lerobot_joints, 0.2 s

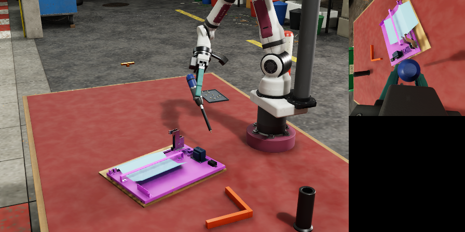R joints 57 14 132 23 73 -93, 239 -103 936, 36 55 -75, -13 -77 -63, 29. Camera 795 1218 1456, -31 -87 -38, -94 34 -2
{"j1.pos": 57.1, "j2.pos": 13.6, "j3.pos": 132.5, "j4.pos": 22.8, "j5.pos": 72.8, "j6.pos": -92.6, "grip.pos": 37}

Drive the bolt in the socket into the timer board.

{"j1.pos": 50.7, "j2.pos": 11.7, "j3.pos": 131.6, "j4.pos": 21.9, "j5.pos": 72.7, "j6.pos": -100.9, "grip.pos": 0}
